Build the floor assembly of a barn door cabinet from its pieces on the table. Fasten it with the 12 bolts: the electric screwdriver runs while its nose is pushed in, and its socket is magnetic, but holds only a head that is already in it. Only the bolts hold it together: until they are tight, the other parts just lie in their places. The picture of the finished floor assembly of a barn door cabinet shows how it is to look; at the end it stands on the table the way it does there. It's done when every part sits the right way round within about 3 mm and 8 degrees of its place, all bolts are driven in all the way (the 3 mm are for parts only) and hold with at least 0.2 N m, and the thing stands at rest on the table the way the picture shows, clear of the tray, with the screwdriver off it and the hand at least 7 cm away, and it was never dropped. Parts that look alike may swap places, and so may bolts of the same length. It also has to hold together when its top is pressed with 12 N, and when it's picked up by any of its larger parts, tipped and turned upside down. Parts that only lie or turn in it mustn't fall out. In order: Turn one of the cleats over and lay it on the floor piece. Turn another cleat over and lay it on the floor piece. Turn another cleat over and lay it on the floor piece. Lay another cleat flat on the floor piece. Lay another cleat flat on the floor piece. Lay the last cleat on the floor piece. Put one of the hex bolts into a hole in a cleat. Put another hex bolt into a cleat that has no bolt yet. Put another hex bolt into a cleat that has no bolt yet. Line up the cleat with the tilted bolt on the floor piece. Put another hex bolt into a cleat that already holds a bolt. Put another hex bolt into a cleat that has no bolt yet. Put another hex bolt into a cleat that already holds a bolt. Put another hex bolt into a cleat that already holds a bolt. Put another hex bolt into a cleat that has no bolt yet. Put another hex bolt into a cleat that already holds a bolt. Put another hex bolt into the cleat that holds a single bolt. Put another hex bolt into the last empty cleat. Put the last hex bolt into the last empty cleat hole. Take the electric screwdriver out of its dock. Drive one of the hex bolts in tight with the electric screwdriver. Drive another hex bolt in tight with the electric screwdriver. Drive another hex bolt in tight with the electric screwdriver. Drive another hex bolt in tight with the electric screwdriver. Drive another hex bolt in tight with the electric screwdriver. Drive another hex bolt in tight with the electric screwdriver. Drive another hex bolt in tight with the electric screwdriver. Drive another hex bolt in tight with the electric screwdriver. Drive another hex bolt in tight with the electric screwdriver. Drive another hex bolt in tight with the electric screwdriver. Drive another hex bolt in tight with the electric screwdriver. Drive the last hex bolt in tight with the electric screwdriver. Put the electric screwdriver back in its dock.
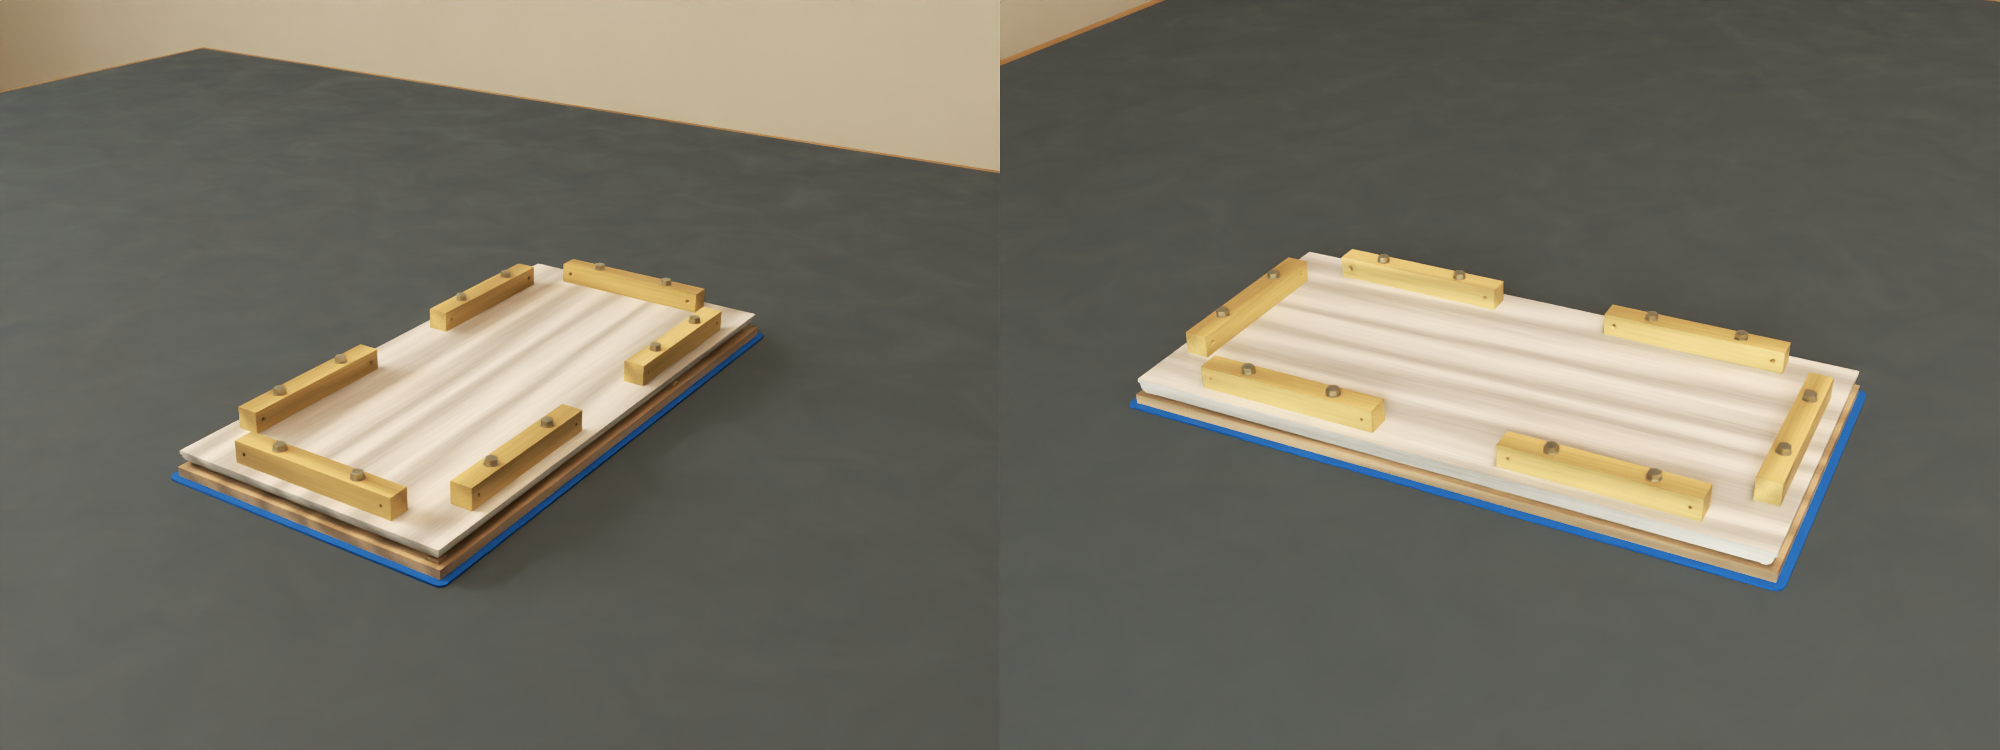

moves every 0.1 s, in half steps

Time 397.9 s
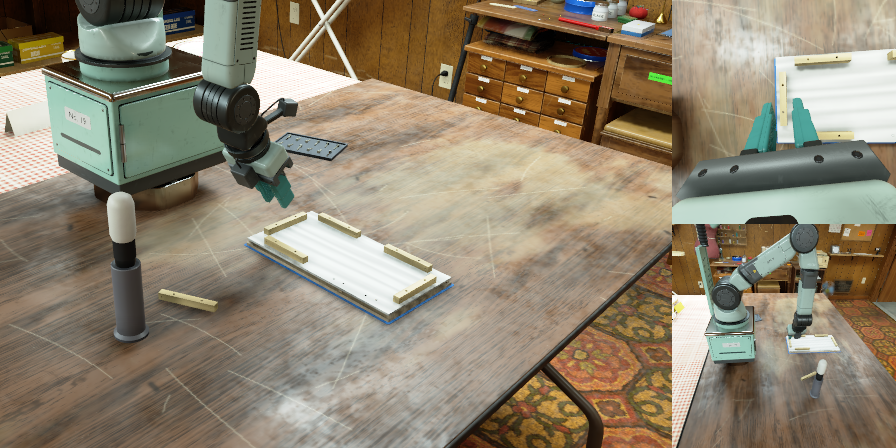C528 R485642548529586542582501442024e467511536

R469492457482472520500
R467496458483470520500
R469498457485470517500
R471500455487468515500
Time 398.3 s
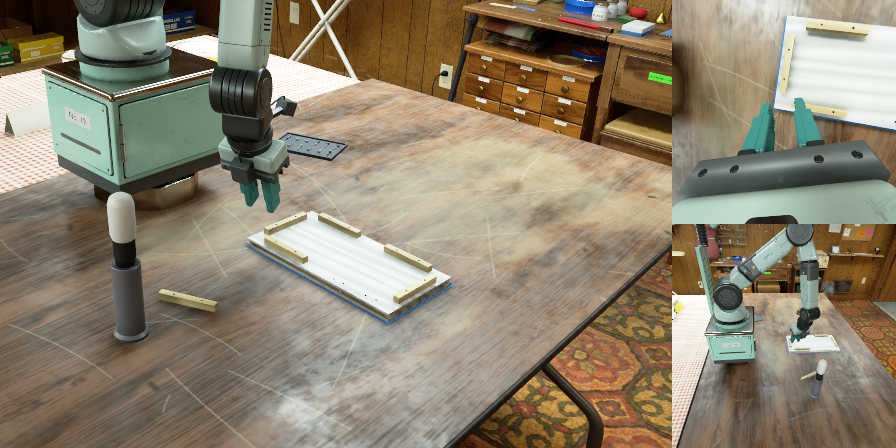C528 R479641540511593536590505458028e471509544

R471502455488466513500
R471502455490464512500
R469500457492464512503
R471498459494462509500
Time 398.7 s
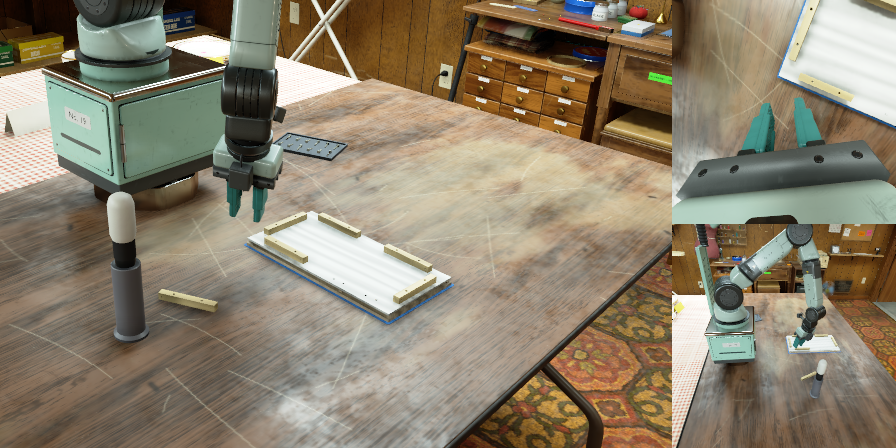C528 R472641530493596528598512483028e475511547

R472498463496462509500
R473500465500462508497
R477502466501462506500
R477502464501462504500
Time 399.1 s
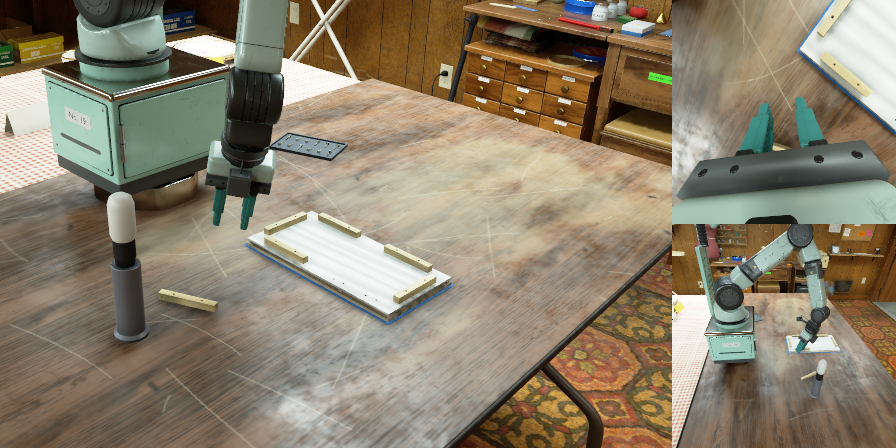C528 R467641522481595524598517510029e477513547

R479502463503462504500
R477502466505462503500
R477504466505462503500
R477506468505464503500
